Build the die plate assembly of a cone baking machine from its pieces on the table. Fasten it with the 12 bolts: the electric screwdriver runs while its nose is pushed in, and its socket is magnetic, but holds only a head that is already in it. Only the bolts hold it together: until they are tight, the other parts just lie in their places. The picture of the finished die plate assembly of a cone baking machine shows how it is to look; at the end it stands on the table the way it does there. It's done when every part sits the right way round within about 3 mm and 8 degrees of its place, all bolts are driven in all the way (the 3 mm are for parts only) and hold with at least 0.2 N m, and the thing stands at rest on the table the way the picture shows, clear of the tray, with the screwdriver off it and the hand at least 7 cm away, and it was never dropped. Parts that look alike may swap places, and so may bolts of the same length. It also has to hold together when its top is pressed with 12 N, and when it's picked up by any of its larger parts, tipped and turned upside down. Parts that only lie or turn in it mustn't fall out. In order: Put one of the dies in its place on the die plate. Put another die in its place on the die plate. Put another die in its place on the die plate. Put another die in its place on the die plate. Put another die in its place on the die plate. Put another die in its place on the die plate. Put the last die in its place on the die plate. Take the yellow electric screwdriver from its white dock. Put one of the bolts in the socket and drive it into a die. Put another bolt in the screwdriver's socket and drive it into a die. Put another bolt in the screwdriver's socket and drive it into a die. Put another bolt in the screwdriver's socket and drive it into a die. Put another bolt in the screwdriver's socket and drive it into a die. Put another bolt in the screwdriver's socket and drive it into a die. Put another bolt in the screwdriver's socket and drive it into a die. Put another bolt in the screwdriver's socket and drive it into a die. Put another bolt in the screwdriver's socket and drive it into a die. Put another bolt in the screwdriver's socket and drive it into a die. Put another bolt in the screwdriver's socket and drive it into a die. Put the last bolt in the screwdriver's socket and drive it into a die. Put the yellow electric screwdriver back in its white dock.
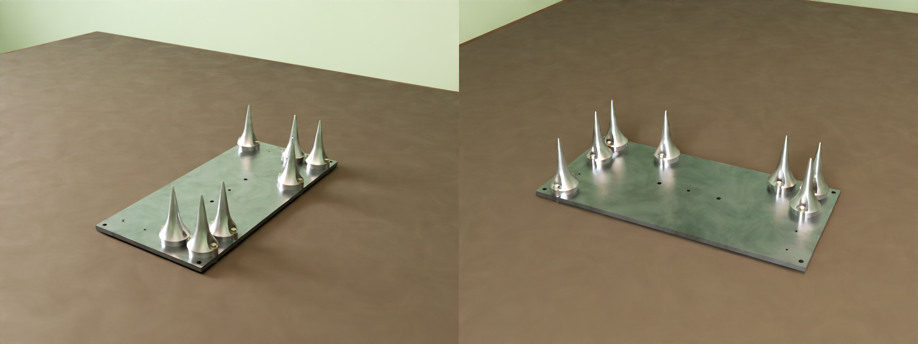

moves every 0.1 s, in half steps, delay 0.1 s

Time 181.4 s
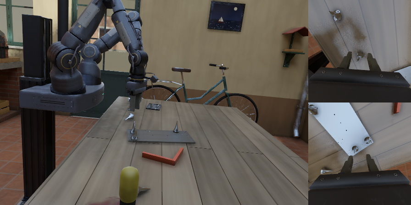C513 R487567501500600500462500407039e445446523 L481582578499600501585501447046e470465628

R499418445 L483554455500532500500
R499420443e457476477 L490544472500516500500
R496432451 L496524487500506500500
R496446463 L499508496
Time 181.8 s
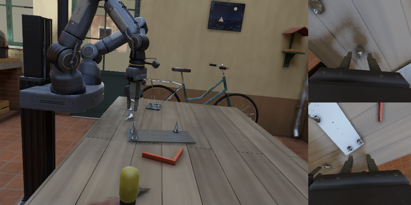C513 R487552490500600500462500407039e435441517 L479592571499600501575501434046e478472619

R497468479
hold
R498498498
hold
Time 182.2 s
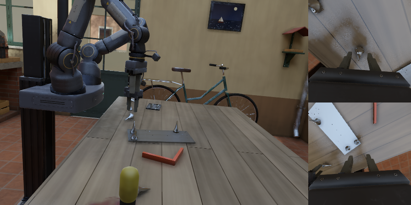C513 R487548488500600500462500407039e432440516 L479592571499600501575501434046e478472619

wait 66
L498502502
L498518500
L496536499498500498500
L498542498
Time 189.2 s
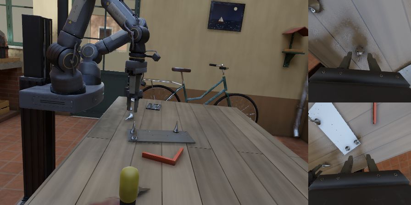C513 R487548488500600500462500407039e433440516 L479594571500600501575501434046e479474617

L500536498
L500526498
L498516500
L500510500
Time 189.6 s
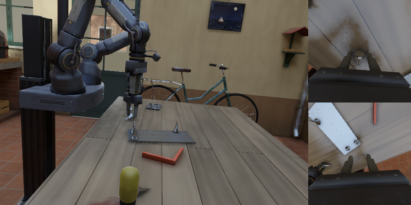C513 R487548487500600500462500407039e433440516 L479601570500600500575500434046e482478614

L500506502
hold
hold
L498500500
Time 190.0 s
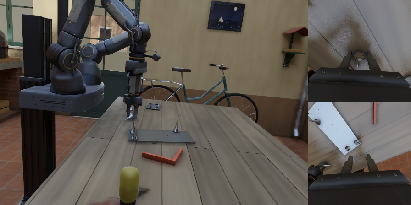C513 R487548487500600500462500407039e433440516 L479603571500600500575500434046e483479614

L498500500500500500460
L498498500500500500460
L500498500500500500460
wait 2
L498500500500500500468
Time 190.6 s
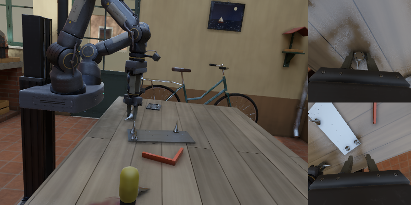C513 R487548488500600500462500407039e433440516 L480602571500600500575500434032e483479614

hold
hold
L498494502
L498484502
L498468502
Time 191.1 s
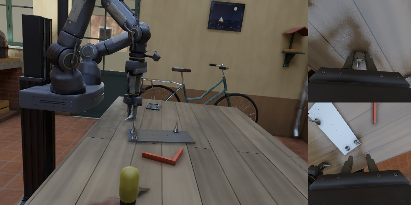C513 R487548487500600500462500407039e433440516 L480602571500600501575500434032e482478615

L498452500
L498440500
L496440499
L496452499
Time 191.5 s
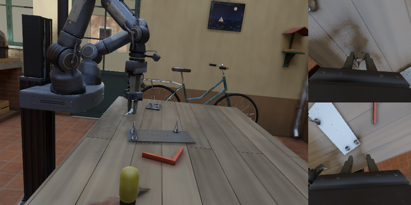C513 R487548487500600500462500407039e433440516 L479592571500600500575500434032e477470619

L496476499
hold
L498498500
hold
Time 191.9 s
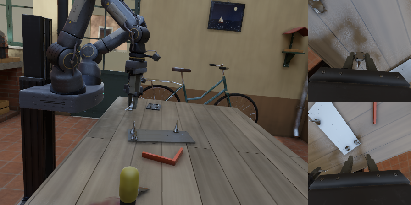C513 R487548488500600500462500407039e433440516 L479587570500600501575500434032e475469620

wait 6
R500496510502498500505 L505494497494496499500
R507490530506494501500 L516480488482488497500
R513484555510488502500 L526468480468476495500
R518480578516480503500 L530458477454466494500
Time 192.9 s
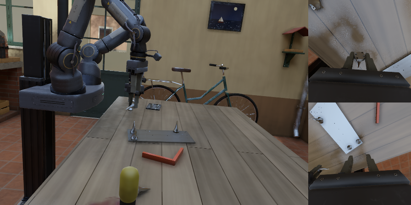C513 R489546493499600504466503406039e432440516 L482584568502599489581492442032e473467626

R520478590524474502500 L531456475444460497500e466496584
R525476597530468501500e510504486 L531454475439458500500
R526476600535464500500 L529456472438460506500
R524474601539464496500 L531456473438462510500
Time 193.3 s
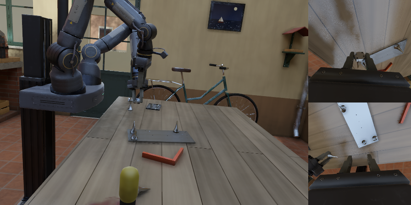C513 R494542513495597522487521403044e433440513 L489575563511587452593474475032e466468643

R523472605541462495500e525508486 L531454475435464514500
R523474605538466492500 L526452478435468516500
R524478601534470491500 L525448482436470518500
R525484591528476492500 L528444480438474520500
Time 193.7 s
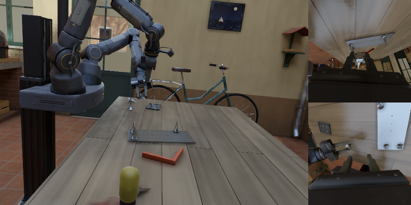C513 R499537535491589546512546412044e438442511 L495566558518559422598482509032e462492668

R522494577521482493500 L530444479442480521500
R513510547 L529452483455488515500
R505518521504498499500 L520464487470494509500
R501512506 L508480491485496506500
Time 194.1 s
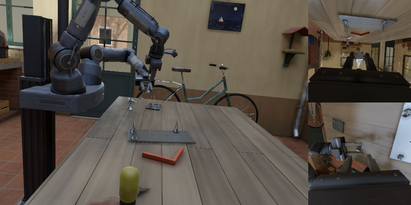C513 R503538546489584553520554418044e444445513 L501556554522533408597499522032e456521678

hold
hold
R496500497
hold
hold
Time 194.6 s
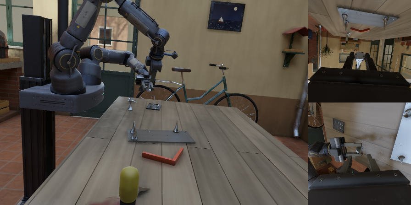C513 R503539546489584553520554418044e444445513 L501555554522531408597500523032e456523678

hold
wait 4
R495512505
R493530517e515510517
R491548529502500500500
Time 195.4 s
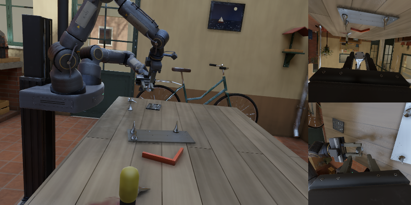C513 R502542548489584553520554419044e445446515 L501555554522531408597500523032e456523678

R492556535
R493552531
R494542525
R495528517
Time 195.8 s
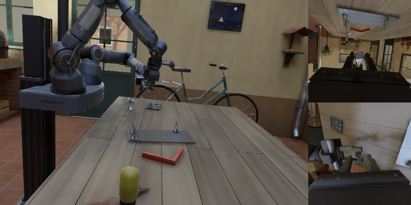C513 R501552555489584554520555419044e451449519 L501555554522531408597500523032e456523678

R496518512
R497508506
R497504504
R498502502
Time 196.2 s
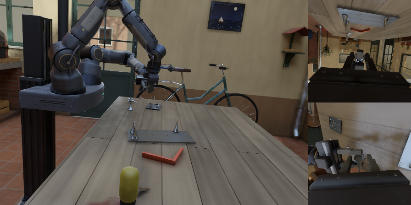C513 R501555557489584554520555419044e452450520 L501555554522531408597500523032e456523678

hold
hold
R498498500500500498460
R498498500500500498460
R496498499500498500460
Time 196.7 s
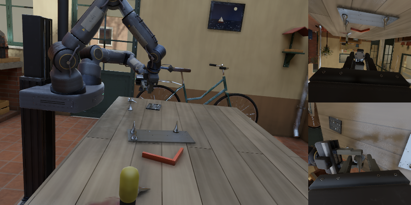C513 R501555557490584554521555419044e452450520 L501555554522531408597500523032e456523678

R496498497500498500460
R498498498500500500490
R498498498500500500490
R498498498500500500490
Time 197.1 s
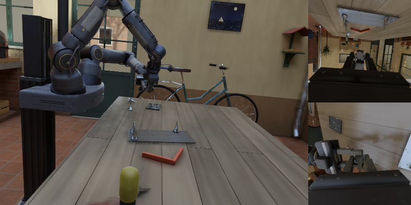C513 R501555557489584554521555419032e452450520 L501555554522531408597500523032e456523678

hold
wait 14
L498500500502500500516
hold
hold
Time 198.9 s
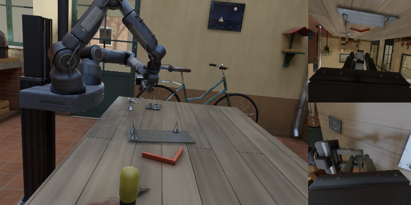C513 R501555557489584554521555419032e452451520 L501555554522532408597500523032e456522678

hold
hold
L498498498
R498498500 L497496508
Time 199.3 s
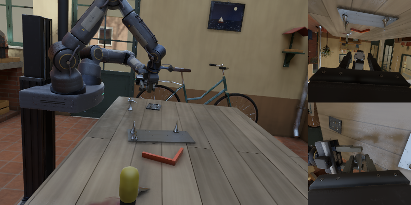C513 R501555557489584554521555419032e452450520 L501555554522532408597501523048e456522678

Re501502506 L491492529500500498500
L483486554
L477476575
R505502495500502500500 L480472586504500503500e410514542
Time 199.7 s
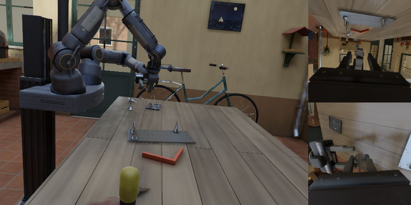C513 R501555557489584554521555419032e452451521 L498553564522532408597500524048e444525685

R523508484496504501500e517514507 L488480575517500509500
R545514471489508504500 L491490565532498515500
R570522459483516505500 L494496564549496520500
R585536449475522506500 L493506568561494526500e495328469
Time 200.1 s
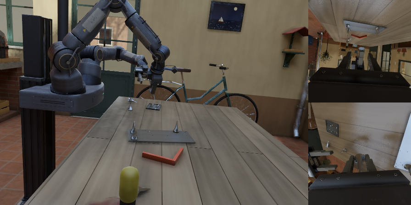C513 R510559552490587548514549414032e457455523 L496550580520553417597504526048e435506688

R590530444471528505500 L491502565564492527500
R592526444465532504500 L491500565566490527500
R593528442463534502500e543566550 L489496565569488526500
R593534442464536500500 L493494570567488523500
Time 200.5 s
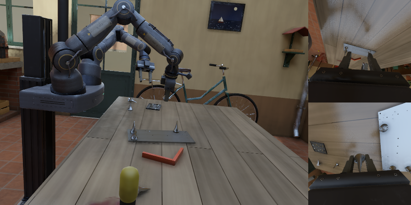C513 R529565541494596527493527404032e466467532 L495551594510587452593508536048e436473674

R591542442466536498500 L494492574565488521500
R584552447470532497500 L492492576560488516500e522450443
R568572456472528497500 L490490571551490512500
R550590468478522496500 L491490557537492508500
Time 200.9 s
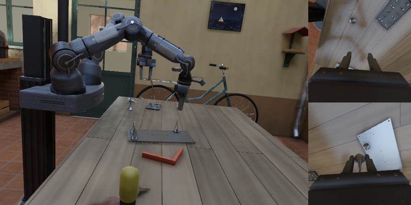C513 R547577530498600506471505405032e476486536 L494549610501600493589502546048e438460662

R525598482488514496500 L493494529
R510592489494506497500
R499572496498502498500e512552504
R496550499
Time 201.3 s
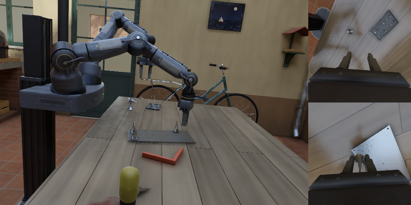C513 R550595528500600500465500406032e481500537 L493549614499600500588500547048e438459660

R496524497
hold
hold
hold
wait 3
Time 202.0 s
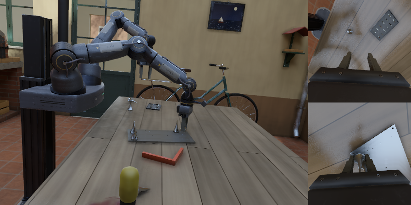C513 R550599528500600500465500406032e482502537 L493549614499600500588500547048e438459660

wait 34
R496502501
R495506503
R496508501500502500500
R498506500
R498506498
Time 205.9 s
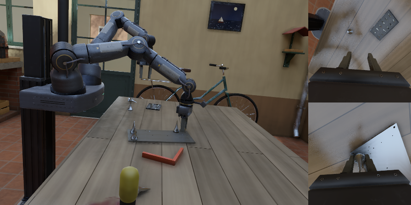C513 R550600528500600500464500407032e482503537 L493549614499600500588500547048e438459660

R498506498
R498504498
hold
R500502498
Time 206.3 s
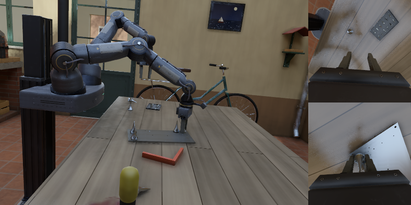C513 R550601528500600500464500407032e482504537 L493549614499600500588500547048e438459660

hold
hold
hold
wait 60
R498500498500500498514
